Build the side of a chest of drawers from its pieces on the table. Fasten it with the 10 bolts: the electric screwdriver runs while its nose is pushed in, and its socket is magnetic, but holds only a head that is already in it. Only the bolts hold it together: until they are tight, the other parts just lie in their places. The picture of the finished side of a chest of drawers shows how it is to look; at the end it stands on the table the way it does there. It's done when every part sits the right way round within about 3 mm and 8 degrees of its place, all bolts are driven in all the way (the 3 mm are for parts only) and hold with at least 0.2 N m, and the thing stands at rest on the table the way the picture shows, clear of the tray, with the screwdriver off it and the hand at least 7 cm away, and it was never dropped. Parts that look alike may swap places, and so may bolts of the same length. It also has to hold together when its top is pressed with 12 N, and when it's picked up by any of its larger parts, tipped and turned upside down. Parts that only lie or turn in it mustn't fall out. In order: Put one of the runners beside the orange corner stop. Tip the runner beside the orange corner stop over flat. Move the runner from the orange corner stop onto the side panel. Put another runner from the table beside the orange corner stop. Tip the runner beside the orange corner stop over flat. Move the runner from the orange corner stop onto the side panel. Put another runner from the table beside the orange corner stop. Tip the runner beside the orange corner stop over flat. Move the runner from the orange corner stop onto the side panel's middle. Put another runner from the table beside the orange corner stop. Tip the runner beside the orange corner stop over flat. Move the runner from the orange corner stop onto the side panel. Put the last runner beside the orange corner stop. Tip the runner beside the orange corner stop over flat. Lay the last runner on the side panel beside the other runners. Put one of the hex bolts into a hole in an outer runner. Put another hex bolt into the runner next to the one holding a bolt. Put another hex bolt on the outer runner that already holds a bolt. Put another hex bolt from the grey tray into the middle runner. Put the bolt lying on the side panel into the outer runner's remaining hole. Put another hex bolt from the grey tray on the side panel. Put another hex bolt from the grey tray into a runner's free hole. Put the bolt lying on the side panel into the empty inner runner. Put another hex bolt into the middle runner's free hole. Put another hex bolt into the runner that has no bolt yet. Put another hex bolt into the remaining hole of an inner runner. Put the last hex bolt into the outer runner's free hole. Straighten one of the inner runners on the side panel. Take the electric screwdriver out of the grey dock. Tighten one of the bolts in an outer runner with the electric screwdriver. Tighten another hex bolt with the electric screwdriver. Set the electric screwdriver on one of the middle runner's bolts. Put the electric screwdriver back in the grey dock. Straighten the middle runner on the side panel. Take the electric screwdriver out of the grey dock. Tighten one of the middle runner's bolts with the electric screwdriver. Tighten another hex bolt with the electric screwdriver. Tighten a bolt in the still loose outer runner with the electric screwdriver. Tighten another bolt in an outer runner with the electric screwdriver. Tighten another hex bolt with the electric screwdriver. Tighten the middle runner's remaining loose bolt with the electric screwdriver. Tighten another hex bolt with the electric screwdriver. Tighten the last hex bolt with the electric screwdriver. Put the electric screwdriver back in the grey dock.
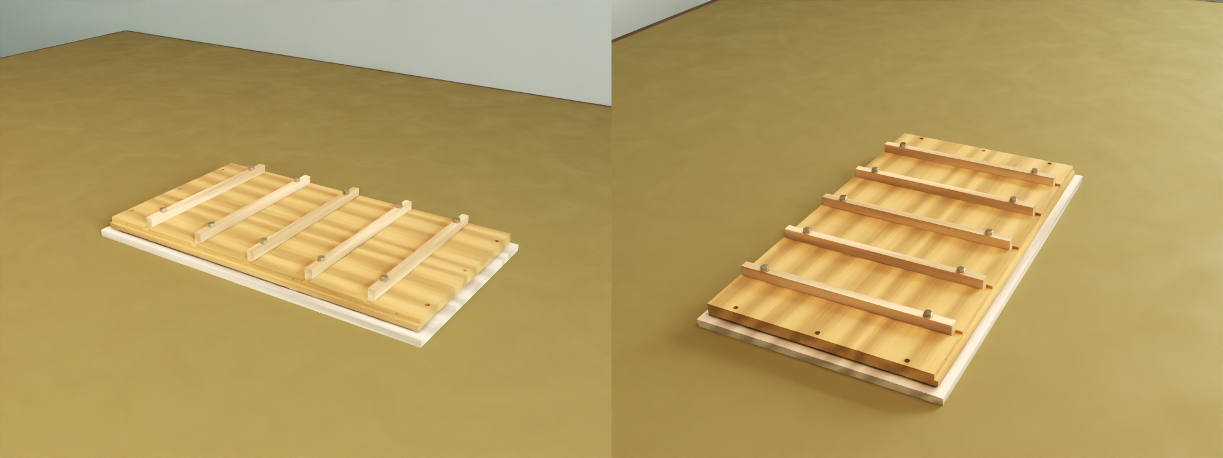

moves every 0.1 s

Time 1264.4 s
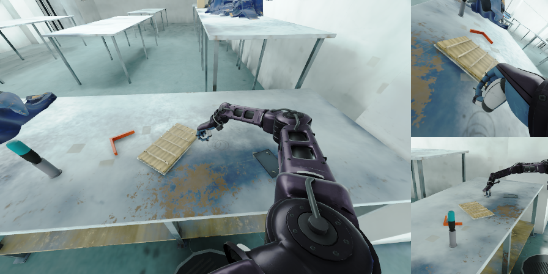C545 R497630373493598479406501535000t515533590i516543592m506536559r492535552l482533547e561569325 E466544

hold
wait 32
Rt500501500
hold
hold
